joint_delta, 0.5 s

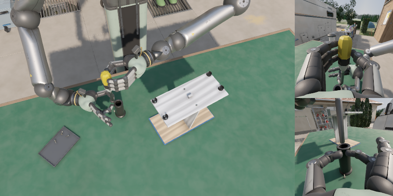R joints -4 39 -19 68 -51 53 87, 434 -217 852, 46 89 3, 89 -46 -1, 6, tips 0 -12 128, 23 84 142, 0 11 131, -23 88 141. L joints 42 25 -94 102 17 2 132, 432 -213 1028, 30 -95 1, -95 -30 -1, 27, tips 0 24 145, 23 -21 146, 0 -20 146, -23 -20 147. Torso joints 841. Base. Camera 863 -233 1634, -46 18 -87, 33 94 2

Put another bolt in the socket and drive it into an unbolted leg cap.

R500500500500500500500499t500500500i500500500m500499499r500500500 L501502502506498496500485t500476491i500514496m500514495r500516494
